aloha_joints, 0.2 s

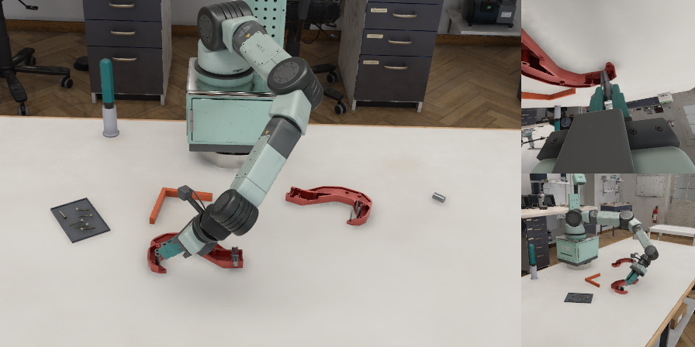R joints -30 87 -56 69 22 65 -72, 518 -145 67, -32 -62 -71, 89 -46 0, 17. Camera 1730 -39 1091, -83 6 -56, 4 100 5
[-0.516, 1.512, -0.971, 1.208, 0.382, 1.127, -1.249, 0.19]

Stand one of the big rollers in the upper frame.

[-0.500, 1.545, -0.959, 1.171, 0.381, 1.125, -1.234, 0.13]
